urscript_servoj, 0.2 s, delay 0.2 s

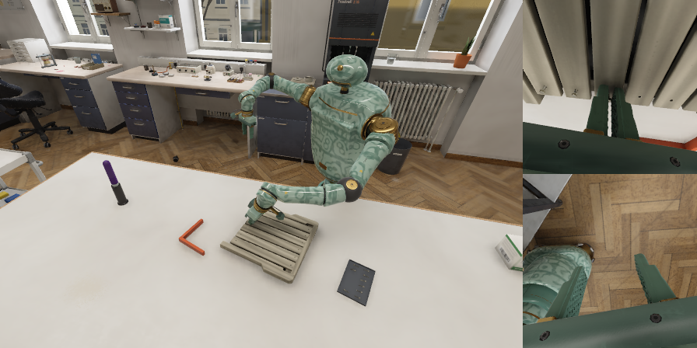R joints 133 80 -125 120 -119 101 -3, 412 -391 151, 0 0 -100, 17 -98 0, 58. L joints 76 26 -65 62 101 -84 -11, 656 148 42, 17 -36 -92, 91 42 0, 6. Torso joints 246. Base. Camera 977 821 823, -39 -71 -58, -88 47 0
servoj([2.3239, 1.3995, -2.1858, 2.0954, -2.0740, 1.7577, -0.0508]) # right
rq_move(122) # right
servoj([1.3252, 0.4469, -1.1406, 1.0885, 1.7694, -1.4599, -0.1984]) # left
rq_move(241) # left
set_torso([0.246])
set_base([0.000, 0.000, 0.0000])

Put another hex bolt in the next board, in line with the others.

servoj([1.3254, 0.4448, -1.1406, 1.0845, 1.7693, -1.4596, -0.2004]) # left
rq_move(207) # left
